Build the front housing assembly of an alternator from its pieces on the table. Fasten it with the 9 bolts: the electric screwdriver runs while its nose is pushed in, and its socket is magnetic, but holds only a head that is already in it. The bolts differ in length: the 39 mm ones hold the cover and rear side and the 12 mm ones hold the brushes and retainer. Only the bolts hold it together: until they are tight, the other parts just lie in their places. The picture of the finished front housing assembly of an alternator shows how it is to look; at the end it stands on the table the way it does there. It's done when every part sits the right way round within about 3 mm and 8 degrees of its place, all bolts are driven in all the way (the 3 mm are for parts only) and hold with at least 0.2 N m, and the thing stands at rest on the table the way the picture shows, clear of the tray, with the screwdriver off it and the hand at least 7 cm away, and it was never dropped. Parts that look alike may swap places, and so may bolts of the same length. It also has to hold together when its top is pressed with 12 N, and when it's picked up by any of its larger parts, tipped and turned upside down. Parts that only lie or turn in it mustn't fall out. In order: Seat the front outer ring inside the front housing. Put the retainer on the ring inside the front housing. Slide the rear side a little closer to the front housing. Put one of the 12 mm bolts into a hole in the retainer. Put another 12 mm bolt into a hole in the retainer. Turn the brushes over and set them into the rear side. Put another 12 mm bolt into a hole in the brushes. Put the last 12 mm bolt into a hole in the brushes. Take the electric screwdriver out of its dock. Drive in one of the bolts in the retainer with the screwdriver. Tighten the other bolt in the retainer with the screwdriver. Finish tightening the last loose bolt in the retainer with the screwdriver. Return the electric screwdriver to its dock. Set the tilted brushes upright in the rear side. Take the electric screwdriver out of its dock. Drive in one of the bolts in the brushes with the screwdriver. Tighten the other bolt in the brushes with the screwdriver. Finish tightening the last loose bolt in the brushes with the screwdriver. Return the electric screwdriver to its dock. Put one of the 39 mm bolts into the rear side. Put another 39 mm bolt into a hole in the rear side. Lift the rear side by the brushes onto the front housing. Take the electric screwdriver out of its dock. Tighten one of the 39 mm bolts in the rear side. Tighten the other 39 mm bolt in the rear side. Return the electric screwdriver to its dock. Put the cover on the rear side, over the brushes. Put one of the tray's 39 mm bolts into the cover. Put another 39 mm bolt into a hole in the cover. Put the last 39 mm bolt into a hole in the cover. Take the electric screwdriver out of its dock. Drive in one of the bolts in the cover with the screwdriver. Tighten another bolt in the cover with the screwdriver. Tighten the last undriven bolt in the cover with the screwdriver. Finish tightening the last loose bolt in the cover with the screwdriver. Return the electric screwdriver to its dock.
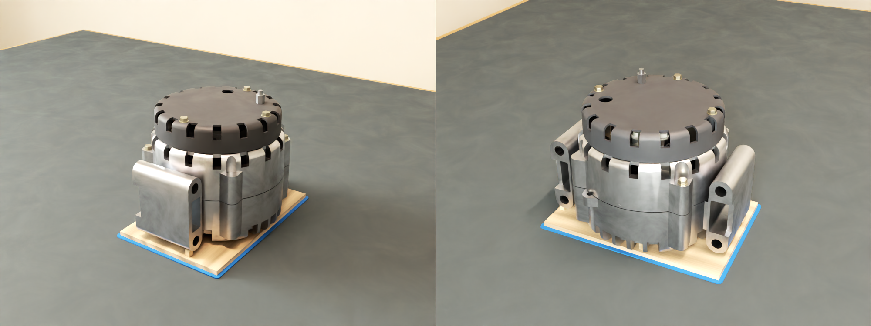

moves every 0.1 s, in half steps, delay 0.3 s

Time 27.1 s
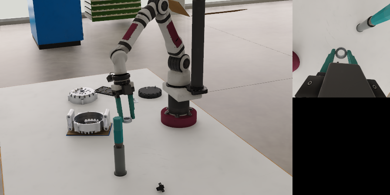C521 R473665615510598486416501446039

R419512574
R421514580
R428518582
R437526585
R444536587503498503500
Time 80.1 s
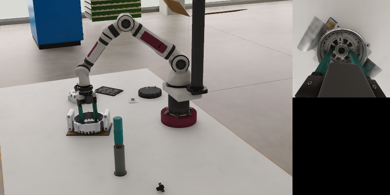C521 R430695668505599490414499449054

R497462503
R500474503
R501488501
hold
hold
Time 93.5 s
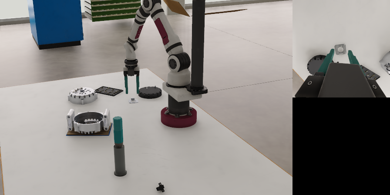C521 R477689748500600500400500509032

R498502507503536500500
R498502507501534499500
R498502507503534497500
R500502506503534497500
R500502506503534500500
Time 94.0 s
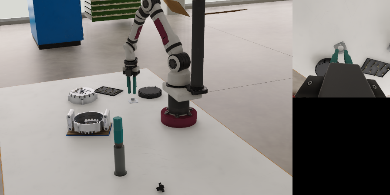C521 R477690750501600502408500540018

R498502507503534500500
R498502507503536497500
R498502507503536497500
R500504506501534499500
R500504506501534499500
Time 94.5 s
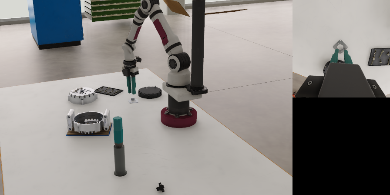C521 R476691752504600504427500568018

R498502507501534499500
R498502507500534497500
R501502507502534496500
R500502506503534497500
R500500506501532499500
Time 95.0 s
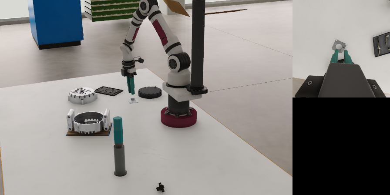C521 R476691754507600503453500588018

R500500506500528497500
R498502504500520497500
R500502503500514500500
R501500501500508500500
R500500500
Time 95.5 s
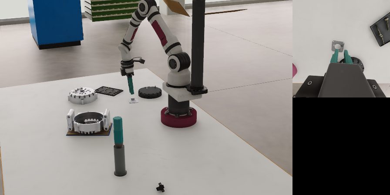C521 R476692755510599502478500598018

hold
hold
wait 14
R500504500
R503516500
R504526502
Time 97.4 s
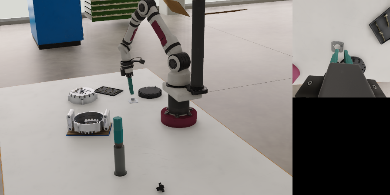C521 R476692755511599502482500598018

R504528502
R504526502
R503522500
R500518500
R500510500
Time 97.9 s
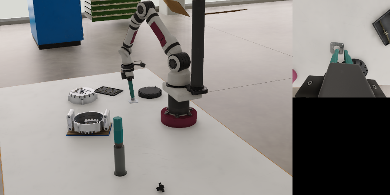C521 R477698755511599502482500598018

hold
hold
R500500500500500500482
hold
hold
hold
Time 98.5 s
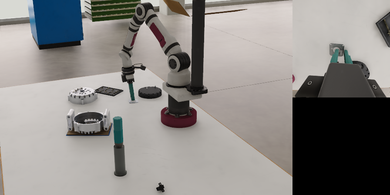C521 R477701755511599502482500598018

hold
hold
R500496500
R500486500
R501476499
R501474499
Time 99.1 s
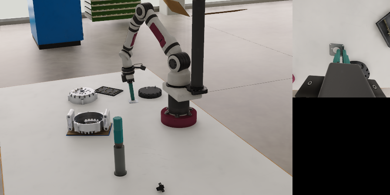C521 R477700755511599502482500598007

R500480500
hold
hold
R500500500
hold
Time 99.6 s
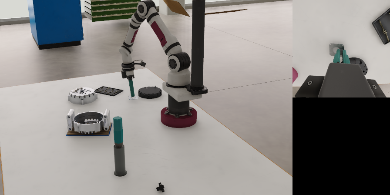C521 R477695755511599502482500598007

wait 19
R497498500
R483496494500494500500
R468492486500486500500
R450490472499478501500
R435488462499470501500
R430486453499466501500
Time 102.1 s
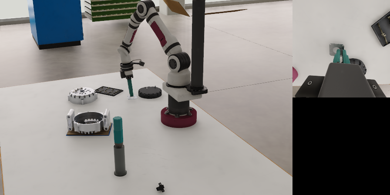C521 R474694754511599502477500597007

R427482447499466501500
R426476440500466503500
R429474434499466501500
R437474430499464501500
R440474428499464501500
